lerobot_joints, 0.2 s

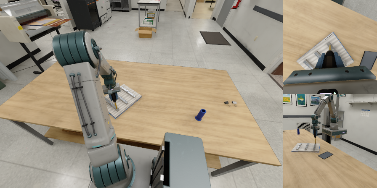R joints 60 30 -11 112 8 40 -12, 229 -432 159, -1 3 -100, 90 44 1, 29. Torso joints 533. Base. Head -80 47. Camera -63 72 784, 12 -67 -73, -98 -17 0
{"j1.pos": 60.4, "j2.pos": 30.5, "j3.pos": -10.6, "j4.pos": 111.6, "j5.pos": 8.4, "j6.pos": 39.9, "j7.pos": -12.0, "grip.pos": 27, "t1.pos": 532.6, "forward.pos": 0.0, "left.pos": 0.0, "turn_left.pos": 0.0, "pan.pos": -80.0, "tilt.pos": 46.8}

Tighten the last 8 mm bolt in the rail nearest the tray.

{"j1.pos": 60.2, "j2.pos": 30.9, "j3.pos": -10.7, "j4.pos": 111.6, "j5.pos": 8.6, "j6.pos": 39.4, "j7.pos": -11.5, "grip.pos": 18, "t1.pos": 532.3, "forward.pos": -0.1, "left.pos": -0.2, "turn_left.pos": 0.0, "pan.pos": -79.9, "tilt.pos": 46.8}
